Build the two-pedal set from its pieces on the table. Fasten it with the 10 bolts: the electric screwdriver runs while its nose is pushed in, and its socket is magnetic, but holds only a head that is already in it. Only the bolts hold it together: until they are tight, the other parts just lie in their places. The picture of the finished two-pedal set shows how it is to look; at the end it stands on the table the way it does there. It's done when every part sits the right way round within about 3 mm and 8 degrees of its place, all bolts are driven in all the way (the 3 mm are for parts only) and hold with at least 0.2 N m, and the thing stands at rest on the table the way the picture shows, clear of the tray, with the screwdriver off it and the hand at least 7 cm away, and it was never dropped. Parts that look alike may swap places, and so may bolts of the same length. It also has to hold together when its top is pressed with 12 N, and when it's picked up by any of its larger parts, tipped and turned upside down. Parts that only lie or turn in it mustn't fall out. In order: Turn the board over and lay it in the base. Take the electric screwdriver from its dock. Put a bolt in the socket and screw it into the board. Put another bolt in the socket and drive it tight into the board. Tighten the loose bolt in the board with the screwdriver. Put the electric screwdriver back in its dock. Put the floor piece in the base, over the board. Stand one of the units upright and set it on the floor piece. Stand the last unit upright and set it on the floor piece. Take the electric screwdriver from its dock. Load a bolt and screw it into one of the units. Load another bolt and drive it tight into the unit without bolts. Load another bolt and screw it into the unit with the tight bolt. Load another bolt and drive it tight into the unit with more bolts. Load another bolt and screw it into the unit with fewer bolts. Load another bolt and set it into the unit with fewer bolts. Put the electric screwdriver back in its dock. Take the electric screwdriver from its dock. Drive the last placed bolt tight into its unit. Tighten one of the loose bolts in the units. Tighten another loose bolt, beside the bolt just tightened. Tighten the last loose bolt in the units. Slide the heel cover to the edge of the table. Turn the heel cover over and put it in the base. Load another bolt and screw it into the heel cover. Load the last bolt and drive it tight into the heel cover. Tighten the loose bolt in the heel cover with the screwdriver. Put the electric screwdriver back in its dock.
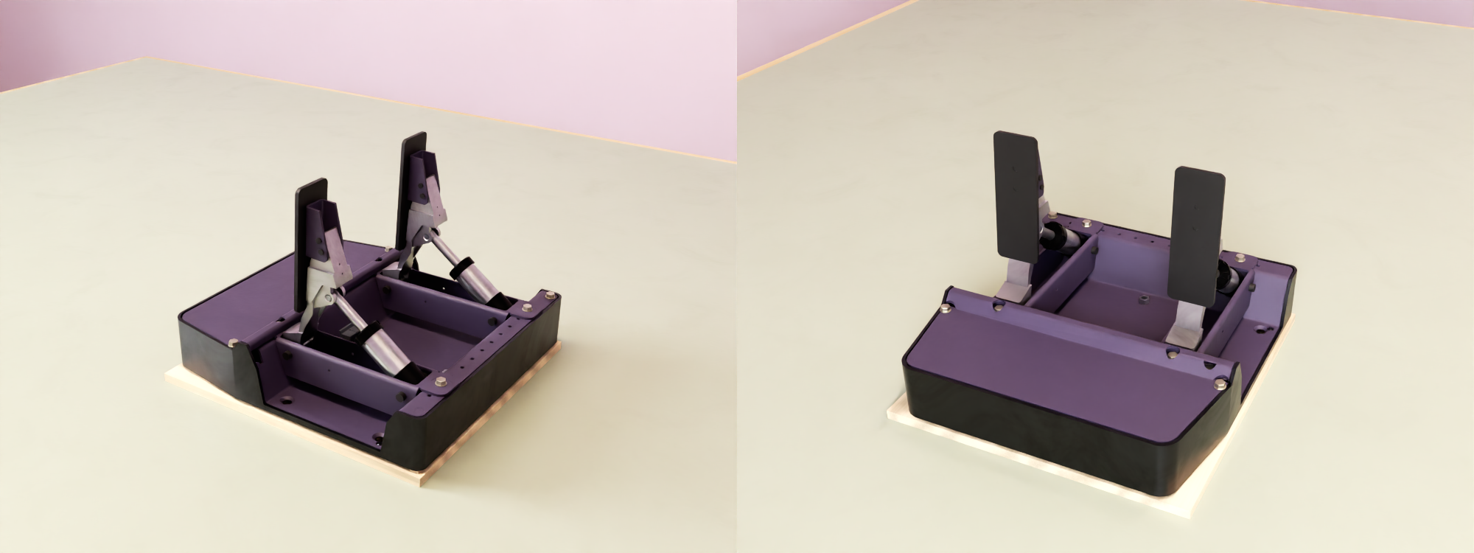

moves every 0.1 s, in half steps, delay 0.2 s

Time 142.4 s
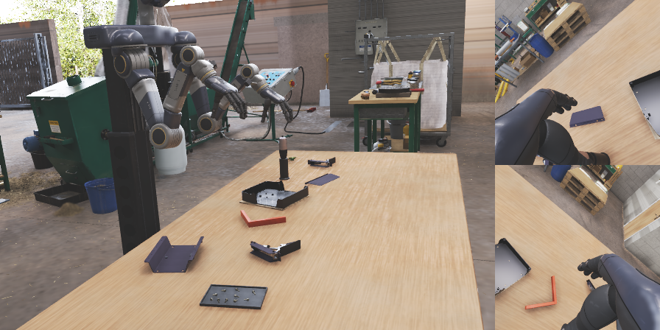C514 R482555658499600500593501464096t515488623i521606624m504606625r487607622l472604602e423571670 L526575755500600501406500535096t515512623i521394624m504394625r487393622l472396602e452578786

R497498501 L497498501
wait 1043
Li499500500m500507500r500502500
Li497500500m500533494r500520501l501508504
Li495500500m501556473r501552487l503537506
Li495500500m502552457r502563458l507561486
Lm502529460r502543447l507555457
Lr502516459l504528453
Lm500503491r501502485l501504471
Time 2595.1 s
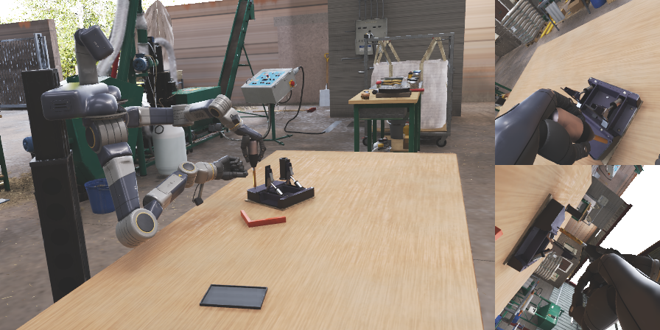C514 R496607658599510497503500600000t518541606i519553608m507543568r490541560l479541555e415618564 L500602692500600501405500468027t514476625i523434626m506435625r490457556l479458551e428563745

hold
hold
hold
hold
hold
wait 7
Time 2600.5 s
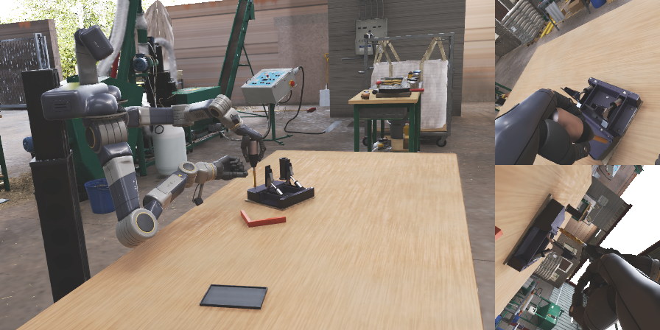C514 R496607658599510497503500600000t518541606i519553608m507543568r490541560l479541555e415618564 L500602692500600501405500468027t514476625i523434626m506435625r490457556l479458551e428563745

hold
hold
hold
hold
hold
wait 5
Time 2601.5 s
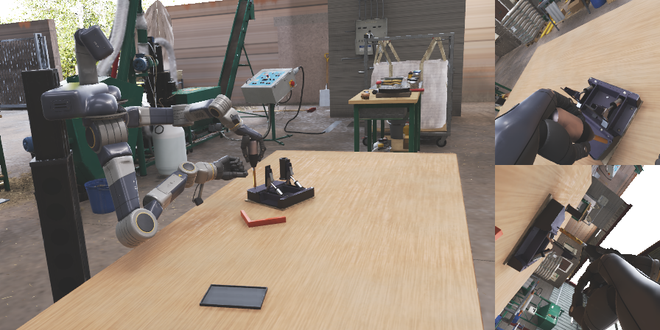C514 R496607658599510497503500600000t518541606i519553608m507543568r490541560l479541555e415618564 L500602692500600501405500468027t514476625i523434626m506435625r490457556l479458551e428563745

hold
hold
hold
hold
hold
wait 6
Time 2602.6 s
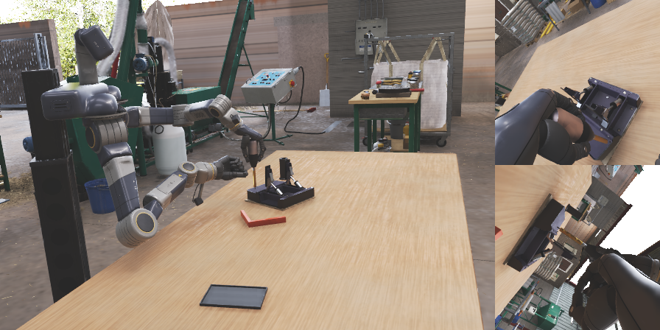C514 R496607658599510497503500600000t518541606i519553608m507543568r490541560l479541555e415618564 L500602692500600501405500468027t514476625i523434626m506435625r490457556l479458551e428563745

hold
hold
hold
hold
hold
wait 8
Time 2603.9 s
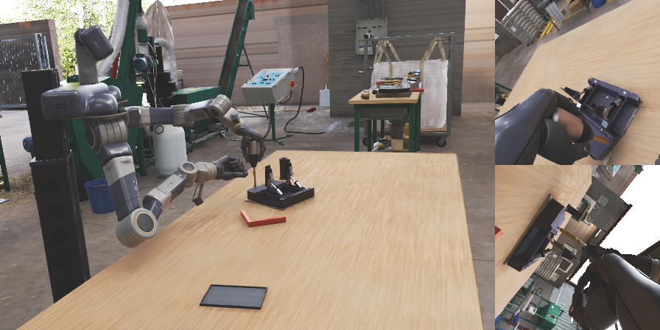C514 R496607658599510497503500600000t518541606i519553608m507543568r490541560l479541555e415618564 L500602692500600501405500468027t514476625i523434626m506435625r490457556l479458551e428563745

hold
hold
hold
hold
hold
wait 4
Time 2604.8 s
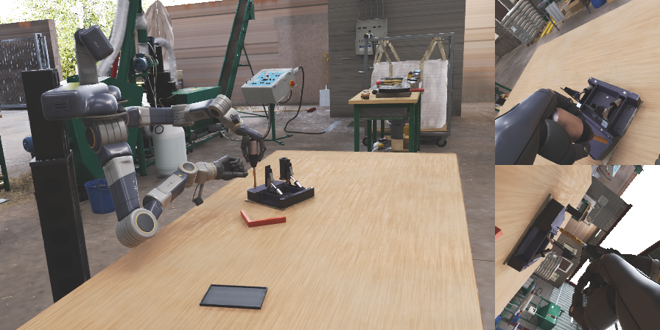C514 R496607658599510497503500600000t518541606i519553608m507543568r490541560l479541555e415618564 L500602692500600501405500468027t514476625i523434626m506435625r490457556l479458551e428563745

hold
hold
hold
hold
hold
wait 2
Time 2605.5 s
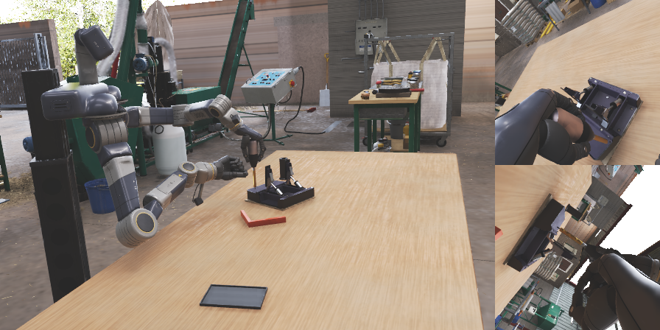C514 R496607658599510497503500600000t518541606i519553608m507543568r490541560l479541555e415618564 L500602692500600501405500468027t514476625i523434626m506435625r490457556l479458551e428563745

hold
hold
hold
hold
hold
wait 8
